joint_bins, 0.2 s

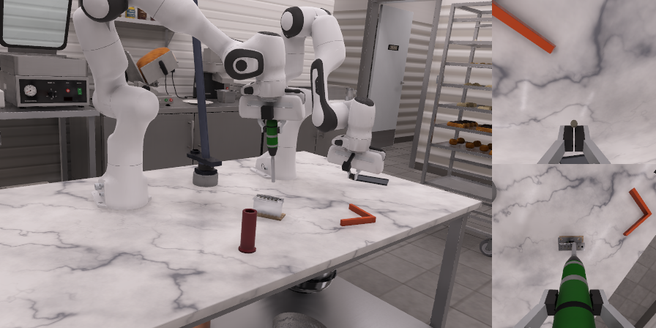R joints 103 -25 -60 141 -17 48 -64, 393 -29 1050, -5 18 -98, 87 50 5, 35. L joints 59 5 -55 156 -2 26 -65, 440 351 862, -9 9 -99, -94 -33 5, 2. Camera 1328 -910 1257, -74 62 -25, 63 77 6

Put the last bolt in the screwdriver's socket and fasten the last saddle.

134 122 111 135 141 100 121 1 132 130 147 123 144 126 119 1
